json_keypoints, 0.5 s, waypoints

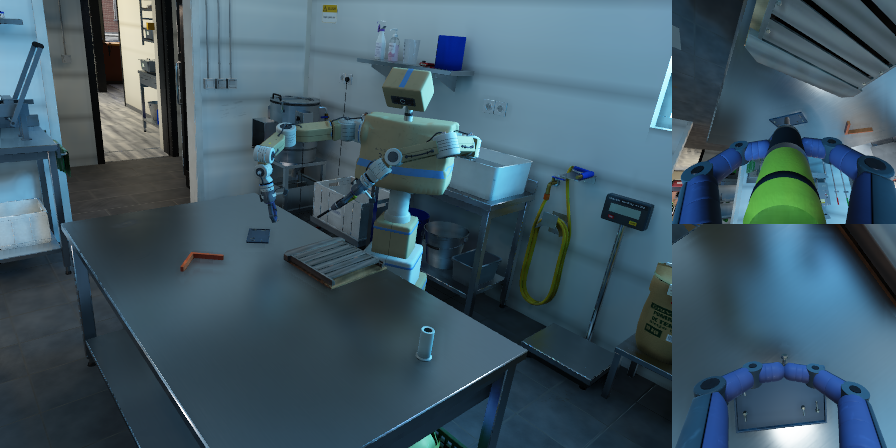R 401 -453 74, -3 27 -96, 93 36 7, 0, tips 0 -7 130, 0 6 130. L 394 -160 213, 3 -67 -75, 100 7 -1, 23, tips 0 22 130, 0 -18 130. Base. Camera 2215 508 894, -87 -32 -37, -37 93 7
{"right": {"points": [404.1, -484.9, 189.4, 391.6, -456.6, 73.1, 410.2, -449.5, 74.5], "thumb": [0.0, -7.1, 129.7], "index": [0.0, 6.4, 130.4]}, "left": {"points": [389.7, -79.9, 302.8, 415.5, -158.3, 213.1, 372.1, -161.2, 213.7], "thumb": [0.0, 21.7, 130.1], "index": [0.0, -18.3, 129.6]}, "base": [0.0, 0.0, 0.000]}

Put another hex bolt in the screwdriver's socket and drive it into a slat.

{"right": {"points": [413.9, -424.3, 189.3, 398.1, -366.9, 84.6, 417.7, -363.1, 85.6], "thumb": [0.0, -4.2, 127.9], "index": [0.0, 2.0, 128.1]}, "left": {"points": [389.3, -80.1, 303.7, 407.6, -158.9, 213.9, 379.3, -160.8, 214.3], "thumb": [0.0, 1.8, 117.3], "index": [0.0, 9.8, 109.5]}}
